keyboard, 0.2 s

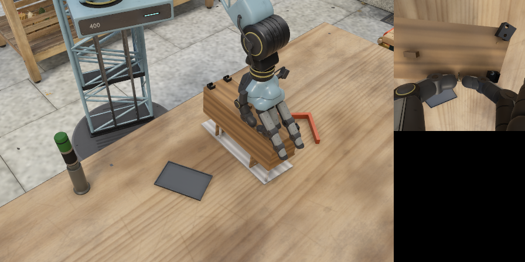R 162 710 727, 4 100 -2, 61 -4 -79, 7, tips 0 -16 158, 30 124 157, 0 14 160, -30 125 157. Base. Camera 1638, 0 71 71, 100 0 0

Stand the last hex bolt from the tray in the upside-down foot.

-
